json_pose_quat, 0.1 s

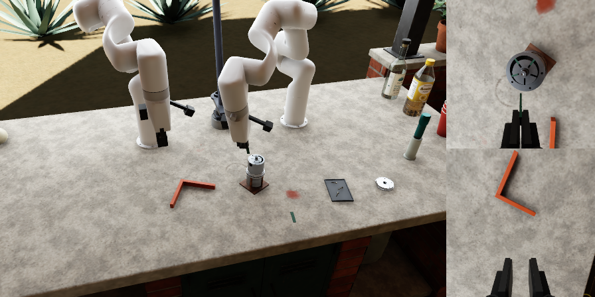R 429 -298 272, 0 0 -100, 100 2 0, 17. L 416 -27 198, -14 22 -96, 88 -43 -22, 1. Camera 1367 -335 930, -77 19 -61, 24 97 0
{"right": {"position": [0.429, -0.298, 0.272], "rotation": [0.000, -0.699, -0.715, -0.002], "gripper": 0.017}, "left": {"position": [0.416, -0.027, 0.198], "rotation": [0.132, -0.845, -0.519, 0.001], "gripper": 0.001}}

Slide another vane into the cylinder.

{"left": {"position": [0.417, -0.026, 0.196], "gripper": 0.000}}
